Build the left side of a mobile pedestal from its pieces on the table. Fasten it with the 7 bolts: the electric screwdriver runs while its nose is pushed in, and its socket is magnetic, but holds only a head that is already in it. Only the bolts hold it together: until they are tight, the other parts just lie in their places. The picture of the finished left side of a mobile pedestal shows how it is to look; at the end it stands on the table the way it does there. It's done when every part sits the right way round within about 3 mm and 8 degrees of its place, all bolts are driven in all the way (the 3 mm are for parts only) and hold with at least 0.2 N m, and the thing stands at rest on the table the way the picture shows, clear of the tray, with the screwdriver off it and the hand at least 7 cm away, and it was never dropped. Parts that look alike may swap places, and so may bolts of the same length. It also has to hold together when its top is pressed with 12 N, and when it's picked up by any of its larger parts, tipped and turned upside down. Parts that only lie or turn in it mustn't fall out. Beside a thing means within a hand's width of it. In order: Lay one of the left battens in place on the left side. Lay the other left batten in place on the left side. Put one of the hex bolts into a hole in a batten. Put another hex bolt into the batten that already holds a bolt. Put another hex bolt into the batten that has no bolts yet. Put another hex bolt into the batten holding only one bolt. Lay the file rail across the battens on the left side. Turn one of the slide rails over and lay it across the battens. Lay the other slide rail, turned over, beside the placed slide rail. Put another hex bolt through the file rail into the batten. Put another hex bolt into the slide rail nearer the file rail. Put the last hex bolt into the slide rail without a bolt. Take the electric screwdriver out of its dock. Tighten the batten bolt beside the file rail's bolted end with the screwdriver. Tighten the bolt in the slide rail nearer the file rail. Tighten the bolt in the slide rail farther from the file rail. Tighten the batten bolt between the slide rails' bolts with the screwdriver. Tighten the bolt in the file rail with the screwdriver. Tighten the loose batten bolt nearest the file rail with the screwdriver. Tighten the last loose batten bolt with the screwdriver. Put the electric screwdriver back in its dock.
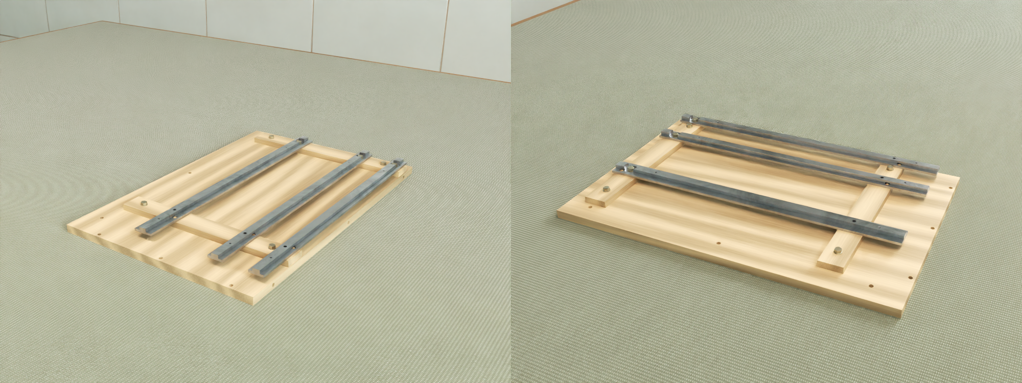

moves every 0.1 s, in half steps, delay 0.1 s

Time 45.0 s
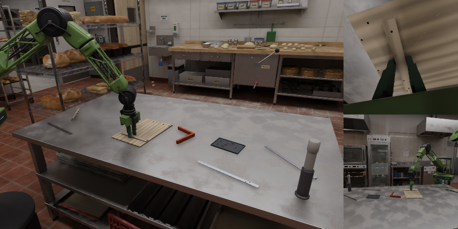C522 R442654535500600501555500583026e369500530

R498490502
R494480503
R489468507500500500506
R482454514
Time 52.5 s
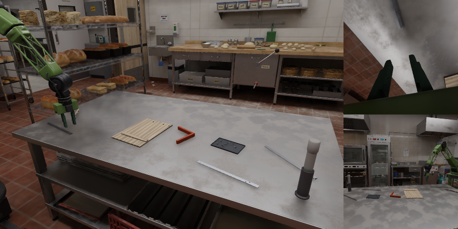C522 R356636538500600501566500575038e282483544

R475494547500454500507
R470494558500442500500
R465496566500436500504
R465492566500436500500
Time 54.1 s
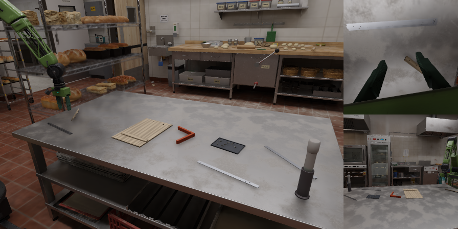C522 R325630593499600498407500538072e266468580

R465492562502440500504
R470492554502448500500
R476494543500458500500
R484496528500472500500
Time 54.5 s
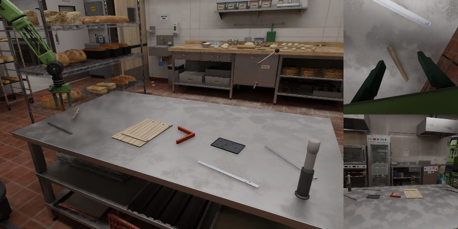C522 R318628606500600499400500495076e261465588

R492500515500486502500
R497500506500494502500
hold
hold
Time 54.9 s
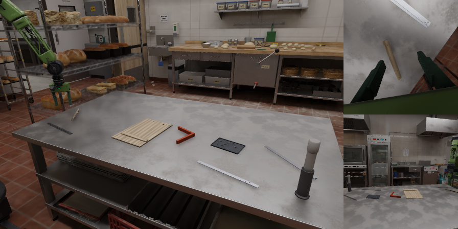C522 R316628609500600498401499484076e260465591

hold
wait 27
R500502502
R503506506
R508514515500500500490
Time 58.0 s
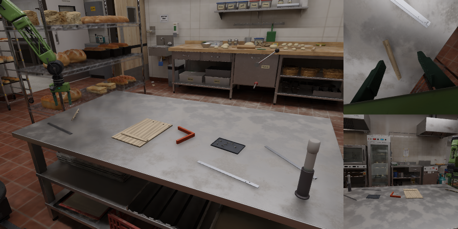C522 R316628609500600499401499485076e260465591

R514524526
R521534535500500500481
R524542542
R526548546500498498491
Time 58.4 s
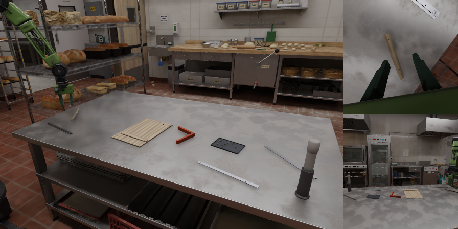C522 R320634615499600498401499485054e264470596

R524550544
R520548533
R513540522
R506530513
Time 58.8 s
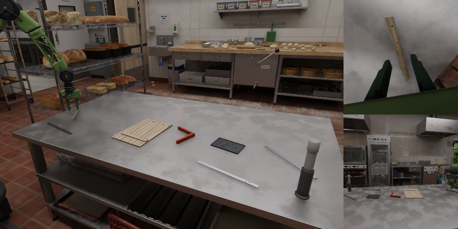C522 R325645624500600498401500484044e271480603

R501520504
R502512500
hold
R500502500
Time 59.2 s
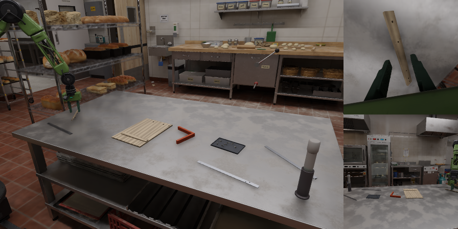C522 R326649625500600499401500484044e274484605

hold
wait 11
R500504500
R502512500
R506514499
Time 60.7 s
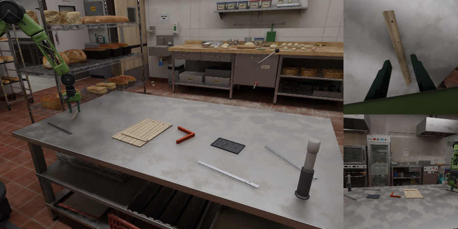C522 R326650625500600499401500484044e274484605

R508512499
R512506502
R514504504
R516500504
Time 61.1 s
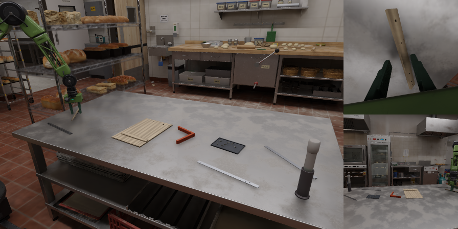C522 R328652625500600499401500484044e276486605

R516500502
R516500502
R516500502
R512500502
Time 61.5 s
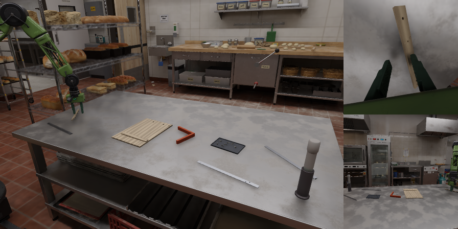C522 R331652625500600499401500484044e277488605

R504500501500500500494
R492500499
R480498497
R476498497
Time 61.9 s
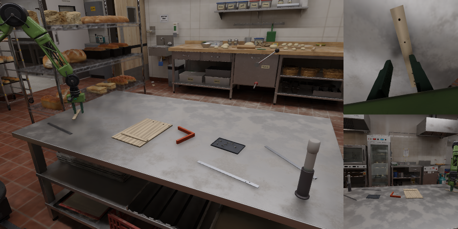C522 R331652625500600499401500484038e278488605

R478498497
R486500496
hold
R500500500
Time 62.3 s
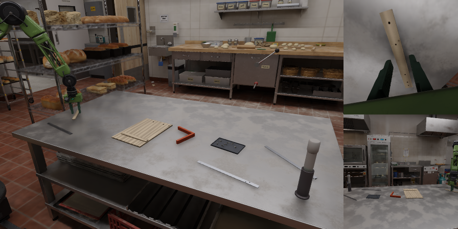C522 R327652625500600499401500484038e276486605

hold
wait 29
R499500504
R499500508500500500496
R498500514
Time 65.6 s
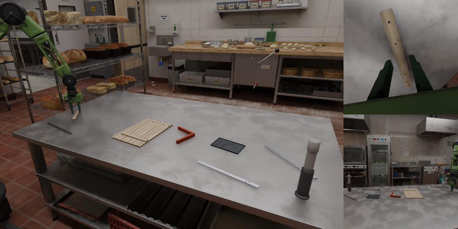C522 R327652625500600499401500484038e276486606

R497498518500500500495
R497500520
R497504518
R496506512
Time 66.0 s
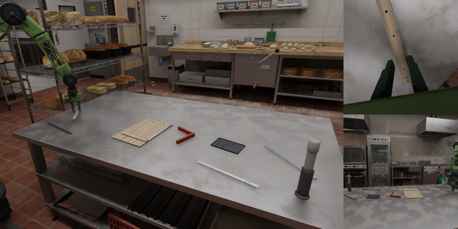C522 R327652629500600499401500484030e275487608

R497508506
R499508504
R500508502
hold
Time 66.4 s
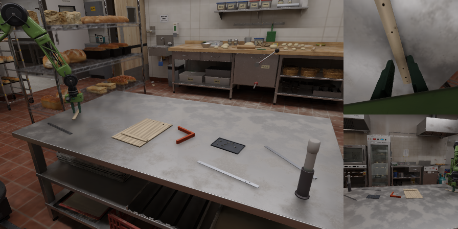C522 R326654631500600499401500484030e276488610

R500504500
hold
hold
hold
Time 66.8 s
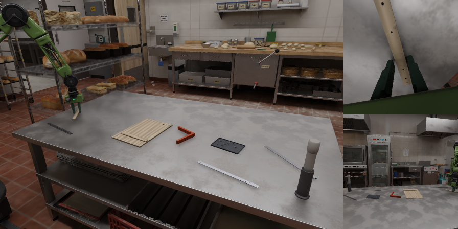C522 R326654631500600499401500484030e276488610

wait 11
R500500500500500500497
hold
R500502498500500500480
R500504498
hold
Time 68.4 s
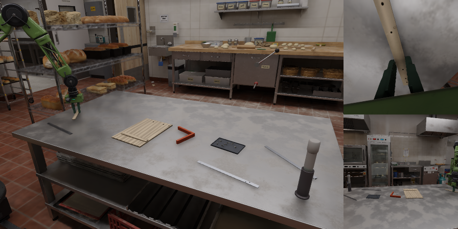C522 R326654631500600499401500484021e276488610

hold
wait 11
R500502500
R500498500
R500492500
